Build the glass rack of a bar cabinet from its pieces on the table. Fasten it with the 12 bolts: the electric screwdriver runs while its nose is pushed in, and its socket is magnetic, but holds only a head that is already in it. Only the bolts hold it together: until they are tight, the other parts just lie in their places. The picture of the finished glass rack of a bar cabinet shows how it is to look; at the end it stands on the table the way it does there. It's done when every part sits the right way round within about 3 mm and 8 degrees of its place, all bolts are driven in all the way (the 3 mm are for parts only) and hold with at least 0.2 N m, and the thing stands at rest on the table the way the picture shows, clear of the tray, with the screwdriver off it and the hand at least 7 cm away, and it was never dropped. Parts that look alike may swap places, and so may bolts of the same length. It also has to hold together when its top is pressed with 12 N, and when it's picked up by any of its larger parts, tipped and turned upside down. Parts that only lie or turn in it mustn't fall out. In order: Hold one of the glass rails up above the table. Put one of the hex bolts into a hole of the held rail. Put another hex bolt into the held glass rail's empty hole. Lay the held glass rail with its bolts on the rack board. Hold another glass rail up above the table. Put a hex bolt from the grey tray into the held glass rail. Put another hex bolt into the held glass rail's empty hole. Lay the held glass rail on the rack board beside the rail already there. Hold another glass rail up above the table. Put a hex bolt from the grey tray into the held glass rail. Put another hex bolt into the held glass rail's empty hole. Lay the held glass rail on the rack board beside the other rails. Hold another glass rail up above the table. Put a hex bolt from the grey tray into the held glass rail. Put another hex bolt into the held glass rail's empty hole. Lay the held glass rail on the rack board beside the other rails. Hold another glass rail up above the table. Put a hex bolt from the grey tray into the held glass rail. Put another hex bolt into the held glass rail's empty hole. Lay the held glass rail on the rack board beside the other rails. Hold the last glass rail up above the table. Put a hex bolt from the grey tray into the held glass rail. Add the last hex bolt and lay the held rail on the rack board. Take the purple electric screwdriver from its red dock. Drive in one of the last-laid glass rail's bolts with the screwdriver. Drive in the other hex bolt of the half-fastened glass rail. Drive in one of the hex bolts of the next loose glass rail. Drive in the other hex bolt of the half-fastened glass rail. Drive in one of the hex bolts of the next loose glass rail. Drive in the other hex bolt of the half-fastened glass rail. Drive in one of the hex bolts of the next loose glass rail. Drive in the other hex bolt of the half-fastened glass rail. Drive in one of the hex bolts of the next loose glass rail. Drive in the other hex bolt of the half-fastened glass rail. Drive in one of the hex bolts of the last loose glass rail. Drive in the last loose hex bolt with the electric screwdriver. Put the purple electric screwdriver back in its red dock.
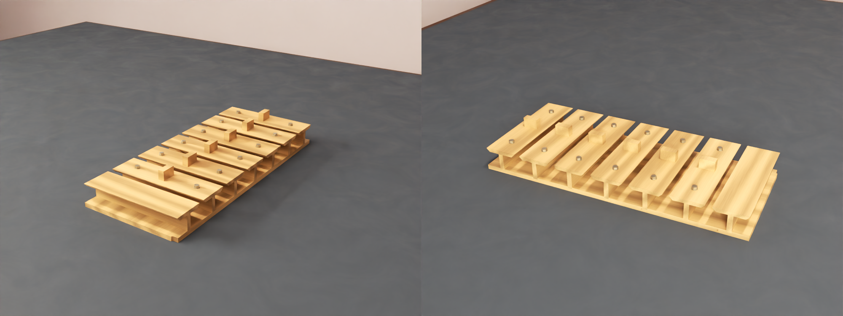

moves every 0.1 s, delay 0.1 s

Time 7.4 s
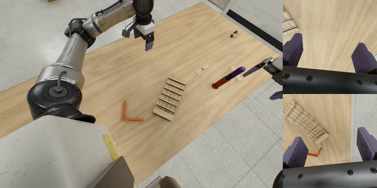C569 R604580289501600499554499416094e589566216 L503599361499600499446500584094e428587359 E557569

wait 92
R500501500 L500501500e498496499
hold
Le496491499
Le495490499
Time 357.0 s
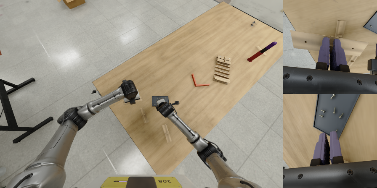C569 R530686302497583556554548431006e589650217 L481664301501600500597499524006e408631266 E500569

R464469495533471487500
R465469494534474484500e504498496
R466469493536477482500
R466469492537480479500e494503496
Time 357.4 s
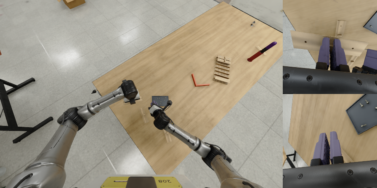C569 R515673300483551584583553485006e591649215 L481663301501600500597499524006e408630266 E500569

R465471489537484478500
R467471491536489479500e485507500
R470473494533493481500
R475478503526497485500
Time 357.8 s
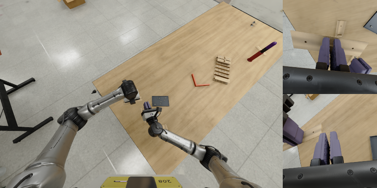C569 R501660296473511596595520524006e585652215 L481664300501600500597499524006e408631266 E500569

R479484511519499490500
R485490517511499494500e487500519
R491496519
R496500516
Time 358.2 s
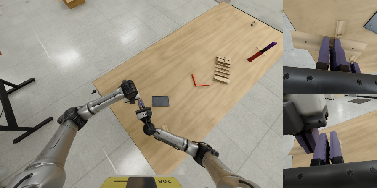C569 R493654301471492595596500529006e579653222 L481663301501600500597499524006e408630266 E500569

R498501510
R499501504
R500500502
hold
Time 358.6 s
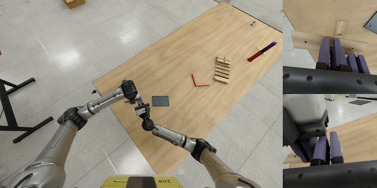C569 R492655304471492595596501529006e578653223 L481663301501600500597499524006e408631266 E500569

hold
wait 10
R499501500
R499502499501500499500
R498502499
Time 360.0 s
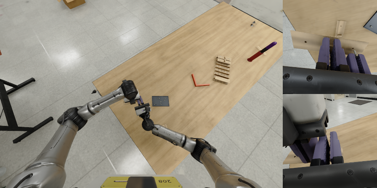C569 R492655304471492595596500529006e578653223 L481663301501600500597499524006e408631266 E500569

R499502499
R499502500
hold
hold
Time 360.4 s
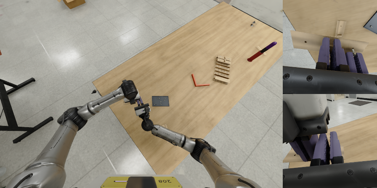C569 R491656304471491595596499529006e577653223 L481663301501600500597499524006e408631266 E500569

hold
hold
hold
Re492506483
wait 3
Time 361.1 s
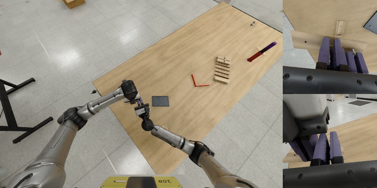C569 R491656304471492595596500529006e575654219 L481663300501600500597499524006e408631266 E500569

hold
hold
hold
hold
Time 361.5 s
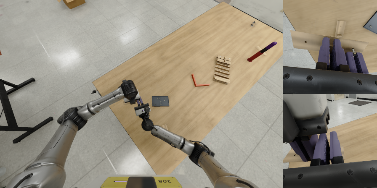C569 R491656304471491595596499529006e575654219 L481663301501600500597499524006e408631266 E500569

R500500500
hold
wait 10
R500500501499500501500
R501500501498500502500
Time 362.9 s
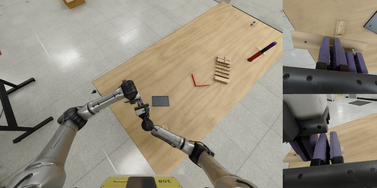C569 R491656304471492595596500529006e575654219 L481663301501600500597499524006e408631266 E500569

hold
hold
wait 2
Re497501495
hold
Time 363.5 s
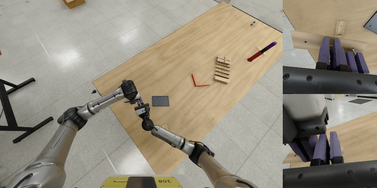C569 R491656304471493596596502529006e575654218 L481663301501600500597499524006e408631266 E500569

hold
hold
hold
hold
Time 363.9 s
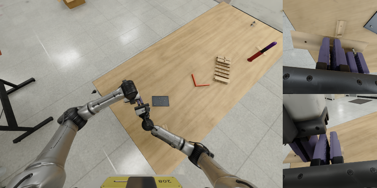C569 R491656304471493596596502529006e574655218 L481663301501600500597499524006e408631266 E500569

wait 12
R500501500
R500502500
R500502500
R500502500
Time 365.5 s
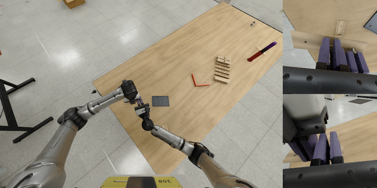C569 R492656304471493596596502529006e574655218 L481663301501600500597499524006e408631266 E500569

R500502500
hold
hold
hold
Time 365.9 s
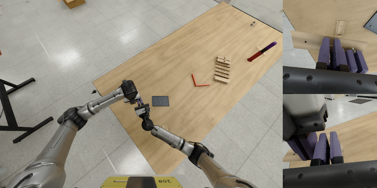C569 R491657304471493596596502529006e574655218 L481663301501600500597499524006e408631266 E500569

hold
Re494503490
hold
R499500499
hold
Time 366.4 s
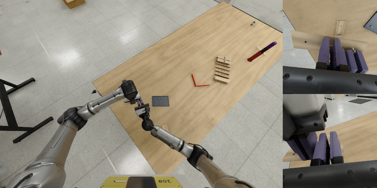C569 R491657304471493596596502529006e573655215 L481663300501600500597499524006e408631266 E500569

hold
hold
hold
hold
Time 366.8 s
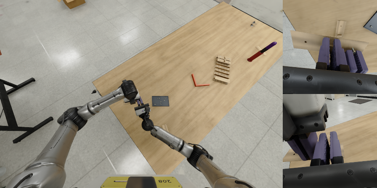C569 R491657304471493596596502529006e573656215 L481663301501600500597499524006e408631266 E500569

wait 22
R500501500
R500502500500500500505
R500502500
hold
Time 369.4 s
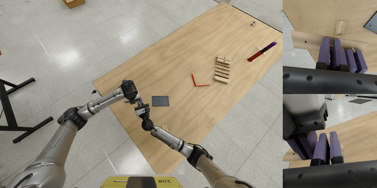C569 R491657304471493596596502529006e573656215 L481663301501600500597499524006e408631266 E500569

hold
hold
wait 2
R501500497
R502500493
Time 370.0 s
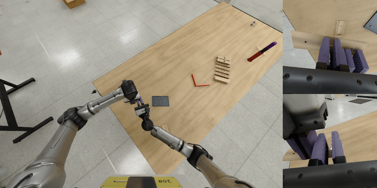C569 R491657304471493596596502529011e573656215 L481663301501600500597499524006e408631266 E500569

R504501487 L500500500500495500500
R507502482499500498500 L500500500500489500500
R513505482497499493500 L500500500500479500500e499499501
R518509486494498487503 L500500500500471500500e499499501
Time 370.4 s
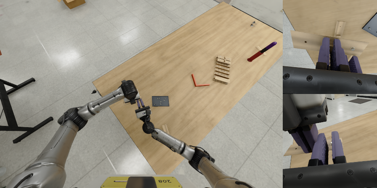C569 R494658298471495596596500529011e577655210 L481663301501600500594499535006e409631265 E500569

R523514497490496479500e530491504 L500500501500467500500e498497502
R526520508486494471500 L500500500500467500500
R530524516483489466500e544475545 L500500501500474500500
R532526519482485464496 L501500501500482500500
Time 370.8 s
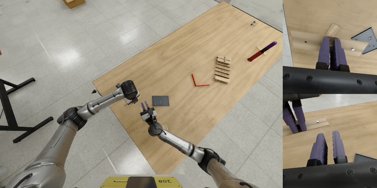C569 R503665298467521592589474538014e592649218 L481663301501600500568499573006e409632265 E500569

R534529519481480464500 L501500501500491500500
R535533518480476465500e538447567 L500500500500497500500
R536533518480472467500
R536530519481469471500
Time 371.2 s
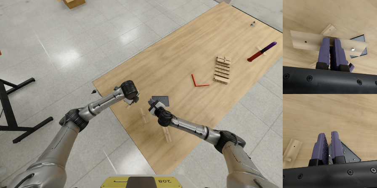C569 R517678305464562569552452571010e608628244 L481663301500600500559500581006e409633264 E500569

R534525517482469477500
R531522515483470482500
R528519513484471486500
R525515513485473489500
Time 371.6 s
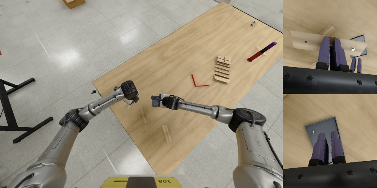C569 R531689312465587534500464593010e610607264 L481664301500600500559500581006e409633264 E500569

R523513513486475492500
R522513512487476495500
R521514511487476497500
R520515509487475498500
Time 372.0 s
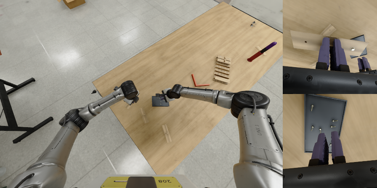C569 R541695317467594503463484592010e603600274 L481664301500600500559500581006e409633264 E500569

R517516507488477500500
R514516506490481501500
R510514505493487501500 L500500500
R506511503496493501500
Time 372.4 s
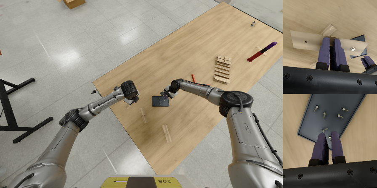C569 R548701320470593478437498578010e594608275 L481664301500600500559500581006e409633264 E500569

R503507501
R501503500500499500500
hold
hold
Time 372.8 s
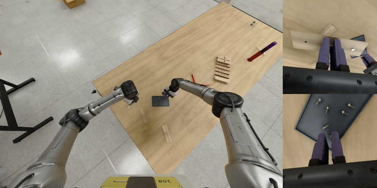C569 R549703320470592474434499575010e592609275 L481664301500600500559500581006e409633264 E500569

hold
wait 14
R499501499
R496503496500499500500
R494506493500498500500
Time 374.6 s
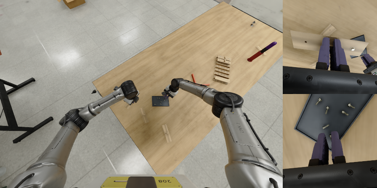C569 R549704320470592475434499575010e592610275 L481664301500600500559500581006e409633264 E500569

R492507492500497499500
R493507493
R495505496501499500500
R499505498
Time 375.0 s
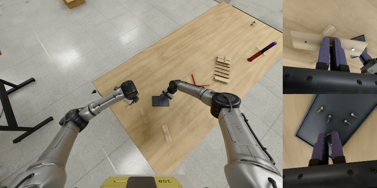C569 R546707317472592474432500573010e590611275 L481664301500600500559500581006e409633264 E500569

R500504500
R500503501
R500502501
R500501500500500500497
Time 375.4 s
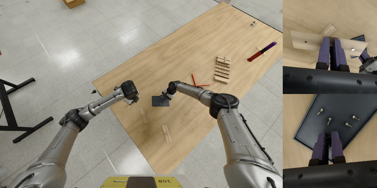C569 R546708317472592474432499573010e590612275 L481664301500600500559500581006e409633264 E500569

hold
hold
hold
hold
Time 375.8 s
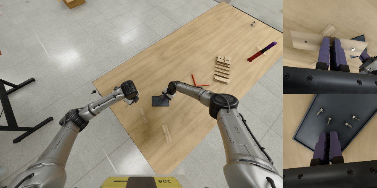C569 R546708317472592474432499573007e590612275 L481664301500600500559500581006e409633264 E500569

R500495500
R500491500500500500497
hold
hold
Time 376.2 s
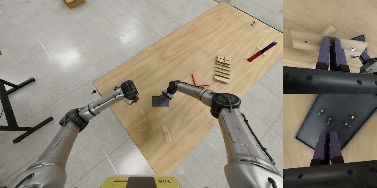C569 R546706317472592475431499573006e591611275 L481664301500600500559499581006e409633264 E500569

R500500500
hold
Re503537471
hold
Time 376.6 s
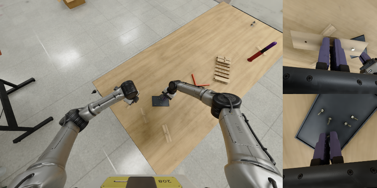C569 R545705317471592474431498572006e591614273 L481663301500600500559499581006e409633264 E500569

hold
hold
hold
hold
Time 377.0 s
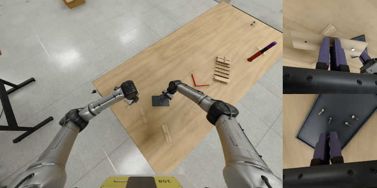C569 R546706317472592475432499573006e592620268 L481664301500600500559499580006e409633264 E500569

hold
hold
hold
hold
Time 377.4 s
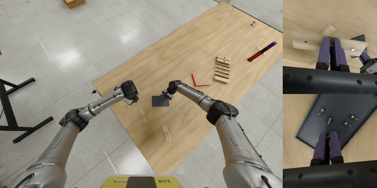C569 R546706317472592474432499573006e592620268 L481664301500600500559500581006e409633264 E500569

hold
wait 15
R498497499501502500500
R495494498503505500500
R490491495506510500500
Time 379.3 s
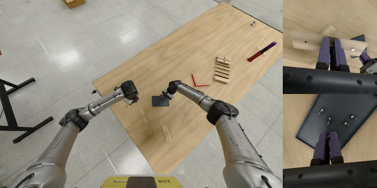C569 R545705317471593476433498574006e594620267 L481664301500600500559500581006e409633264 E500569

R484489492508516500500
R479487489510521501500
R477486489511523503500
R476485489511524505500
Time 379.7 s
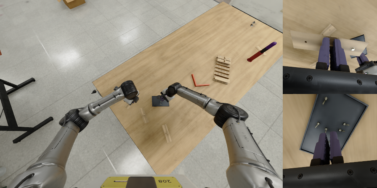C569 R538700313467594496453488588006e603619261 L481664301500600500559500581006e409633264 E500569

R475486489511524506500
R474485488512525507500
R472484487512526509500
R469481486513529512500
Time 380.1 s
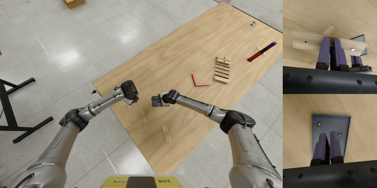C569 R527694309463589525488469594006e607624252 L481664301500600500559500581006e409633264 E500569

R467478485514532514500
R463475484516533517500
R461473484517534520500
R460472481518533523500
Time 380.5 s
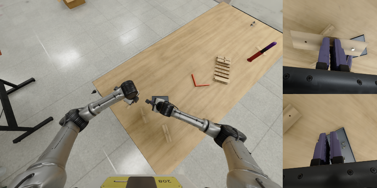C569 R513684303464572559537453580006e597642231 L481664301500600500559500581006e409633264 E500569

R460472479519532524500
R461472478519530524500
R462471479520527524500e427523432
R463473480521523524500e437512451
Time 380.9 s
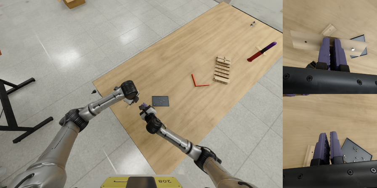C569 R497671294478541588581458540006e570657202 L481664301500600500559500581006e409633264 E500569

R463475480522520524500e451505476
R463476481522516524500e459502492
R465475485523513524500
R471479492520508520500
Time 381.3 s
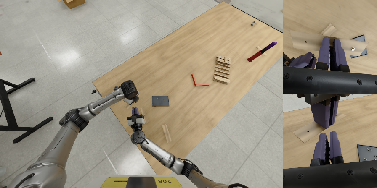C569 R482660287495506600598482506006e551658196 L481663301500600500559500580006e410633264 E500569

R479484502515505515500
R489490512509502508500
R495496518504501503500
R499500516501500501500
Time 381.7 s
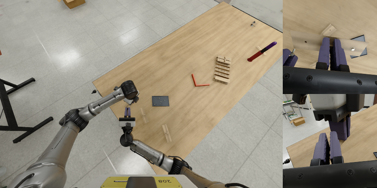C569 R474654288503486599600500497006e544658203 L481663301500600500559500581006e410633264 E500569

R500500512
R500501506500500500500
hold
R500500500
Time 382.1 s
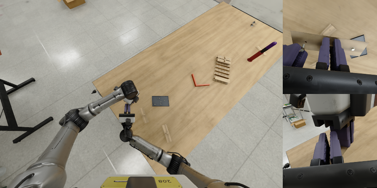C569 R474655293503486599600501497006e543658205 L481663301500600500559500581006e409633264 E500569

hold
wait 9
R500501500
R500502500501500501500
R500502500
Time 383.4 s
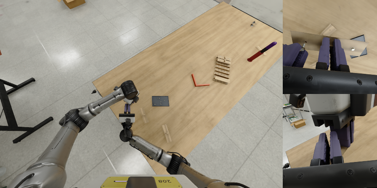C569 R474655292503486599600501497006e543658205 L481664301500600500559500581006e409633264 E500569

R501502500501500501500
hold
R500502500501500500500
R500501500
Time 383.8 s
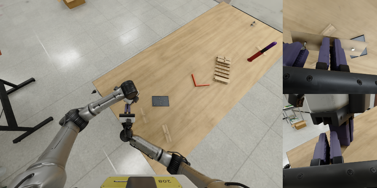C569 R475655292503484599600502497006e544658206 L481664301500600500559500581006e409633264 E500569

hold
hold
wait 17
R500501500
hold
